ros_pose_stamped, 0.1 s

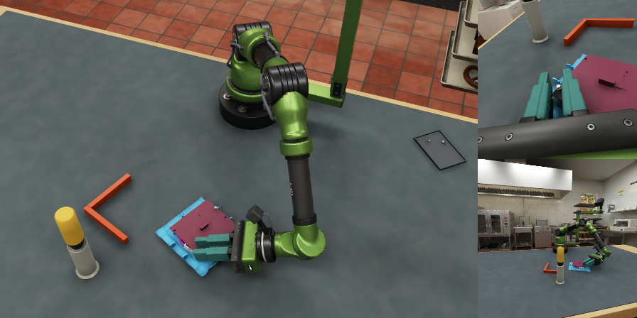R 473 59 43, 25 -94 -24, -97 -26 0, 17. Camera 990 333 993, -61 -23 -76, -35 94 0
pose: {position: {x: 0.4728, y: 0.0594, z: 0.0432}, orientation: {x: 0.625, y: -0.479, z: 0.490, w: 0.375}}
gripper: {position: 0.0173}

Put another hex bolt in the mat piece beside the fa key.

pose: {position: {x: 0.4719, y: 0.0617, z: 0.0452}, orientation: {x: 0.625, y: -0.479, z: 0.489, w: 0.375}}
